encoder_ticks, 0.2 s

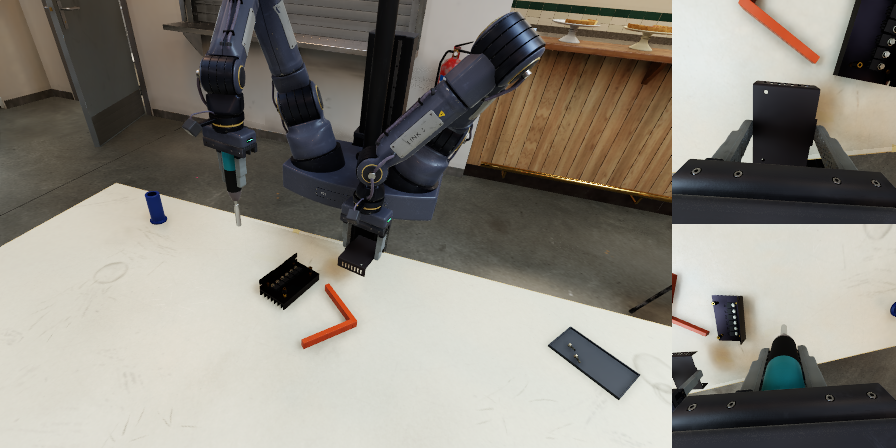R joints -18 16 -15 111 -19 56 26, 402 -217 1011, 0 0 -100, -18 -98 0, 33. L joints -1 44 23 125 -63 40 -113, 336 85 857, -1 0 -100, -20 -98 0, 76. Torso joints 542. Base. Camera 1037 223 1420, -78 -24 -57, -33 94 6
1841,2229,1881,3314,1827,2686,2342,33,2036,2552,2312,3475,1330,2498,757,76,542,0,0,2048

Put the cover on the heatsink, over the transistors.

1885,2210,1863,3307,1826,2690,2276,0,1997,2613,2332,3379,1364,2547,730,70,542,0,0,2048
